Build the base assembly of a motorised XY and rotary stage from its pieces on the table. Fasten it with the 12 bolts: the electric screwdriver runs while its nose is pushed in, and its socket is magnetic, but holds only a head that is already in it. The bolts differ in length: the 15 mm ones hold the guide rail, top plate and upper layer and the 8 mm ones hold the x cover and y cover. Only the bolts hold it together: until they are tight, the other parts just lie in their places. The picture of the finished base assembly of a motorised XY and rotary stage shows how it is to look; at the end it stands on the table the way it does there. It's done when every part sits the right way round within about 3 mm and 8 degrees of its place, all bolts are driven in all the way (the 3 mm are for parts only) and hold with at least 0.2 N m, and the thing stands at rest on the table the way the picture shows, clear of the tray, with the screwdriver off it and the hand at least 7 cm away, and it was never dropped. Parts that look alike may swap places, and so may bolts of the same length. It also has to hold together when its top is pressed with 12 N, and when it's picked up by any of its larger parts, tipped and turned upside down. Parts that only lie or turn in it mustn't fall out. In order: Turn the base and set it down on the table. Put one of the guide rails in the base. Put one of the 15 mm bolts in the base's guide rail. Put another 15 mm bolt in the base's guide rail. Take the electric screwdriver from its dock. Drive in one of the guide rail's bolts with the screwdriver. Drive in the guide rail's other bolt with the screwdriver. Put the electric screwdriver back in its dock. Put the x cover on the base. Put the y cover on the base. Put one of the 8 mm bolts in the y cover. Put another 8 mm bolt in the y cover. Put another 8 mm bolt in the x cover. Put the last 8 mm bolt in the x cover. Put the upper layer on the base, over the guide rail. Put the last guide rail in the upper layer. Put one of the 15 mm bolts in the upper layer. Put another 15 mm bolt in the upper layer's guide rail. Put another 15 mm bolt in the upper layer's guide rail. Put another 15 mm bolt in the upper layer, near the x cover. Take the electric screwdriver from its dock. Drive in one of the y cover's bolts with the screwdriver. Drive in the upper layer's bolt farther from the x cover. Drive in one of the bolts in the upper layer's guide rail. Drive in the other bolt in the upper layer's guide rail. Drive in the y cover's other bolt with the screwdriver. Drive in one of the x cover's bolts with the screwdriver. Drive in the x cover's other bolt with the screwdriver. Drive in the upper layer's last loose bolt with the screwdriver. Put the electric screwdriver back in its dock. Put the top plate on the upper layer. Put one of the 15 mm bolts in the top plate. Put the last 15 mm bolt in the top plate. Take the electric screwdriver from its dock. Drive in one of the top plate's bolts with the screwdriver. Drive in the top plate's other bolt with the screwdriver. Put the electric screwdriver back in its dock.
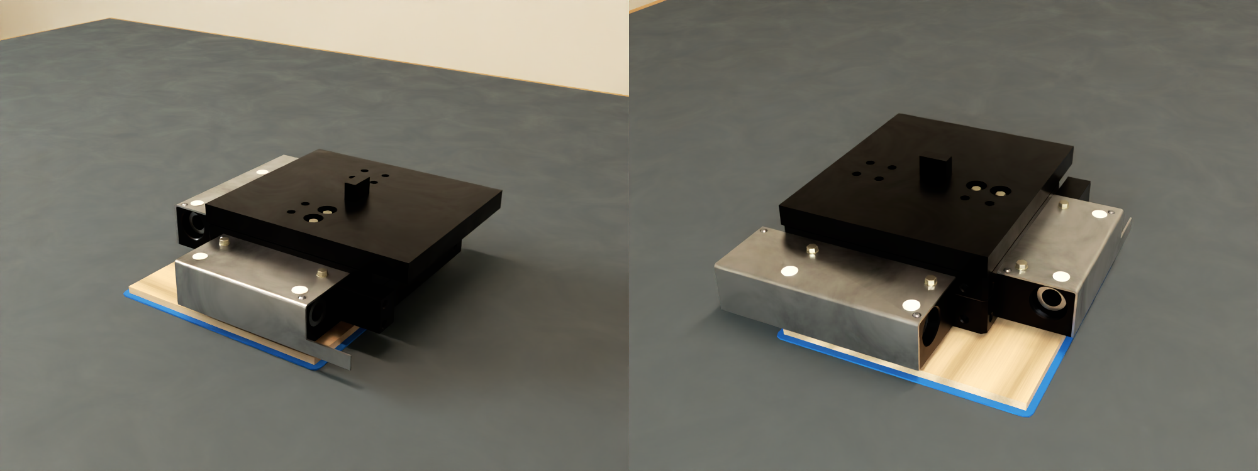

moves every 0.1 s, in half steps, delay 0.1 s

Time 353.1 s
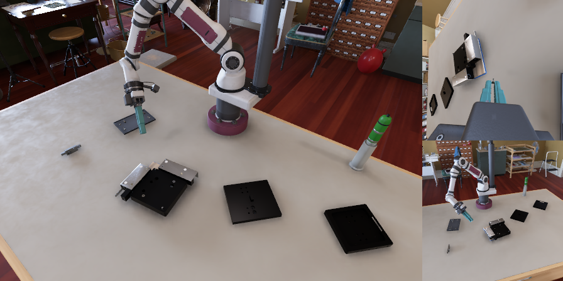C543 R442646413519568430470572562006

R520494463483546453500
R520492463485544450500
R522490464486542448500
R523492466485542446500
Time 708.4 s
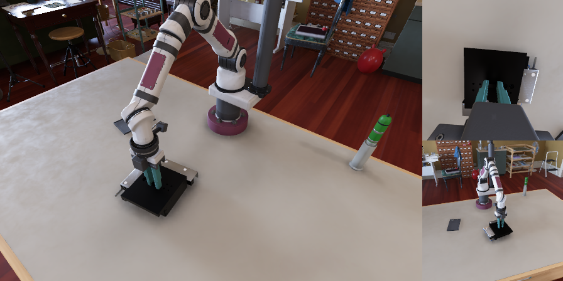C543 R460647360499600500412499547018

hold
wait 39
R500502500500500500515
R500502500500500500511
hold
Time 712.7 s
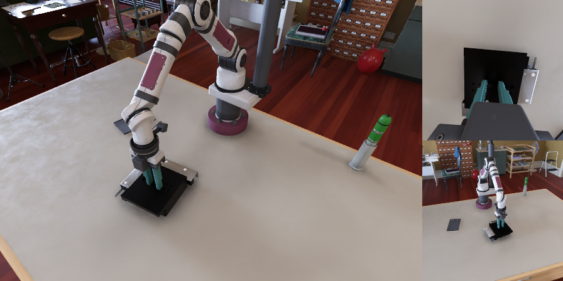C543 R460647360499600500412499547033

hold
hold
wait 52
R500496500
R500480500
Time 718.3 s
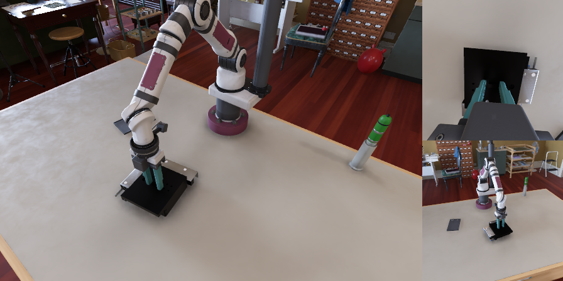C543 R460647360499600500412499547029

R498468507500502500489
R489466524502512499500
R477474547502522499500
R465490571504534499500
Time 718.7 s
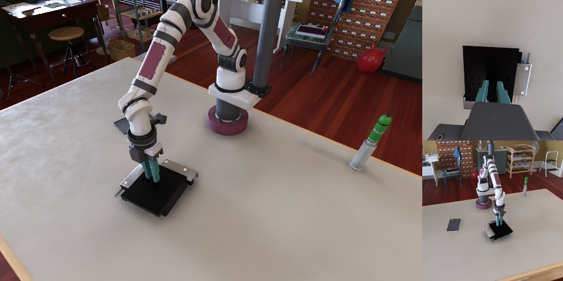C543 R458640365500600500416499554018

R460504588503544497500
R460510594503548497500
R463510597506550498500
R464510601506552500500
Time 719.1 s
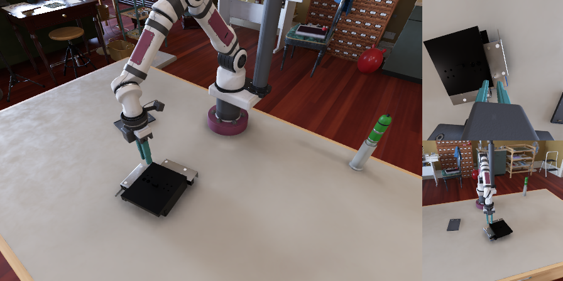C543 R449642387503600502442500582018

R465512603504552501500
R468512602504552499500
R473514602504554499500
R476512606504556501500
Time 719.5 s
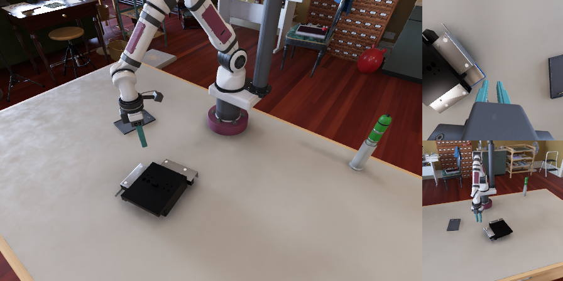C543 R443644406504600502473500596018

R478512607504556501500
R480512606502558501500
R482512606503558503500
R484512605503560503500
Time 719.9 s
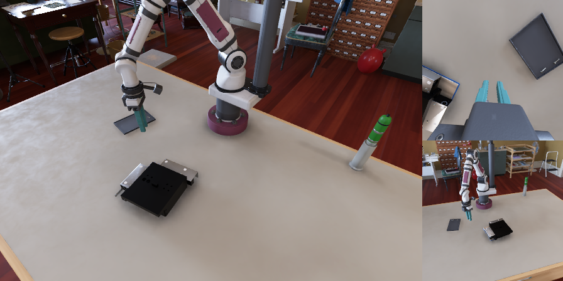C543 R440646429504600500515499599018

R487512607503560503500
R489512608503562503500
R493514600503558503500
R496524581505546503500
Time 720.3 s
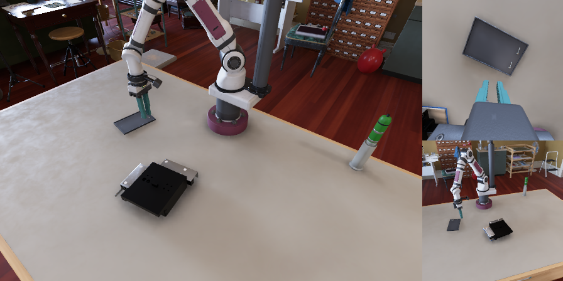C543 R438649451502600498556500583018

R496534556505532503500
R498538528503516503500
R501532510
R501518502
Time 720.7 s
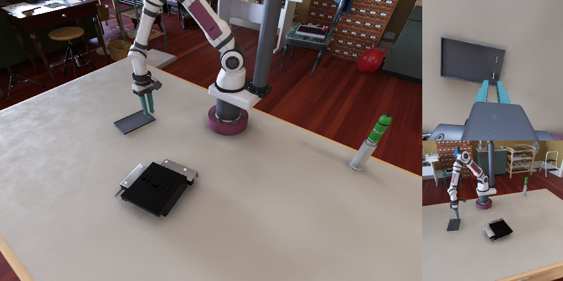C543 R437656458500600499567500574018

R500506500
hold
hold
hold
hold
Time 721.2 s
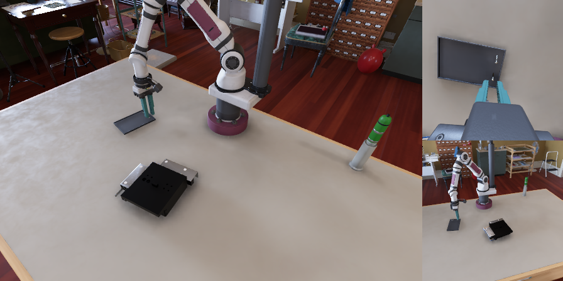C543 R437657458500600500567500574018

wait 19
R500502500500500500482
R497508505
R497514511
R499516509
R499516502
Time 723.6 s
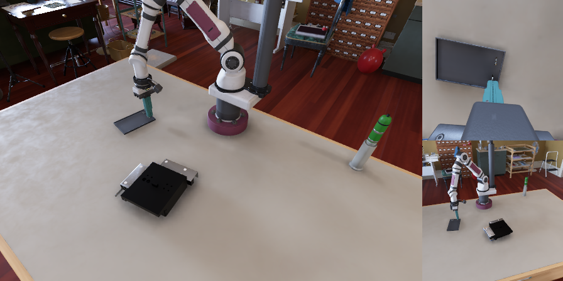C543 R437659460500600500567500574000

R493510498
R486506494
R483506491502498499500
R482506489
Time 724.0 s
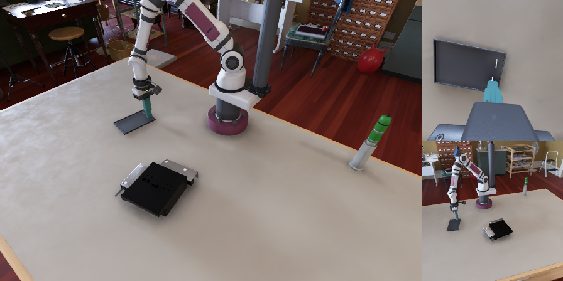C543 R435660459500600500567500574000

R488500493500500500500
R495494497500500500518
R506486498
R516484499
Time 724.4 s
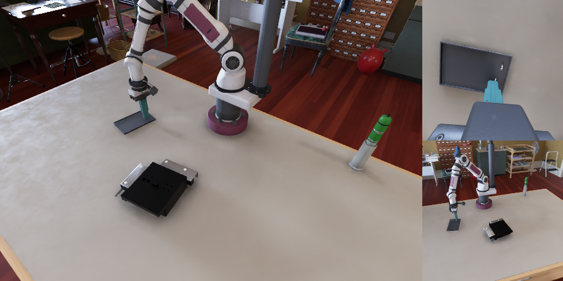C543 R434659458501600501567499574014

R515490500
hold
hold
hold
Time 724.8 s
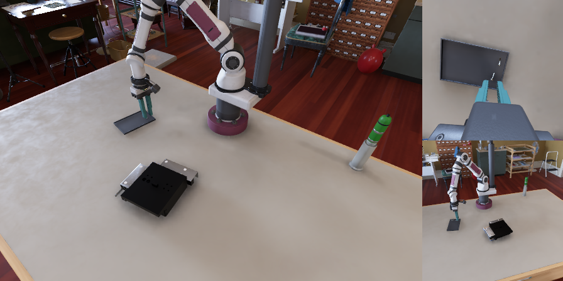C543 R436657457501600501567499575018

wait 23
R500500500500502500494
R500502500500504500500
R498504501499508502500
R498504501499512502500
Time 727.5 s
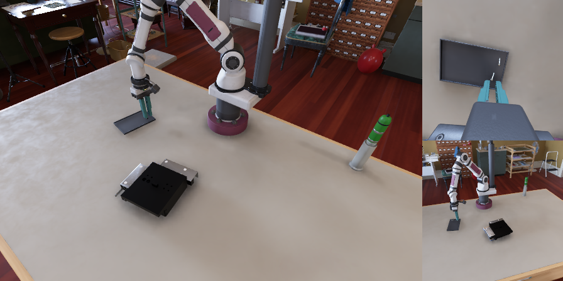C543 R435658458500600500569500572012

R499506498500514500500
R499506498500514500500
R498506499500514500500
R498506501500514500500
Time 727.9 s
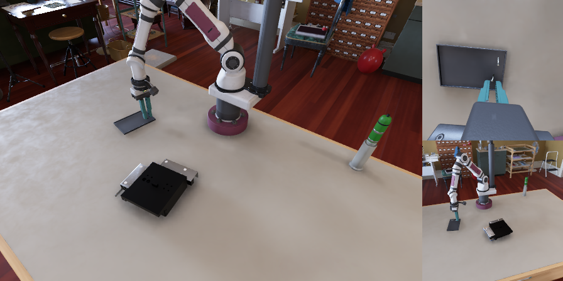C543 R435659457500600500576500565012

R500504500500514500500
R500506500500510500500
R499508498500506500500
R499510498
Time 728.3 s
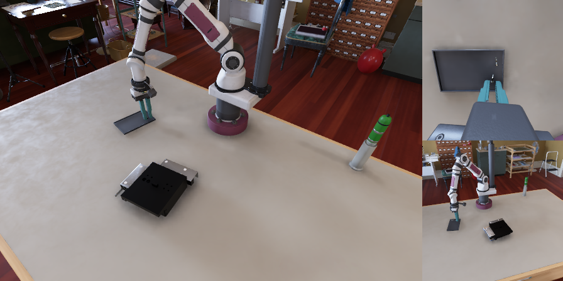C543 R435661457500600500581500559012

R500510500
R498506501
hold
R500502500500500500488
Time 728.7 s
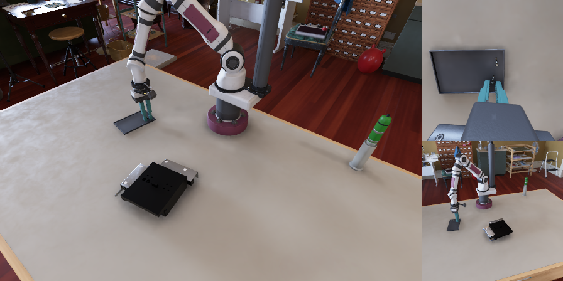C543 R435662457500600500581500558012

hold
hold
hold
hold
hold
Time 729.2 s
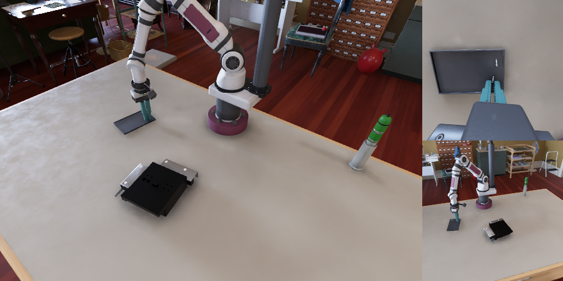C543 R435662457500600500581500558006

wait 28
R500496500
R500480500
R500464494498500501500
R503452476493502496500
R509450453484506490500
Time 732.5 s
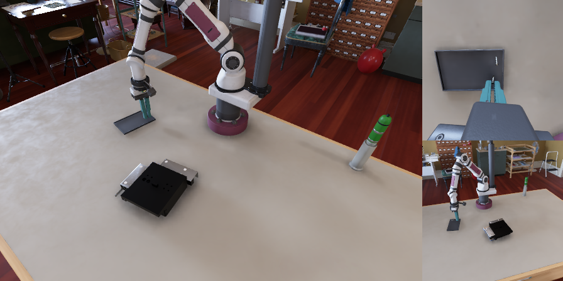C543 R435656456500600499581501558006

R512460423470510484500
R514470397456514478500
R518476381444516475500
R521476377438518475500
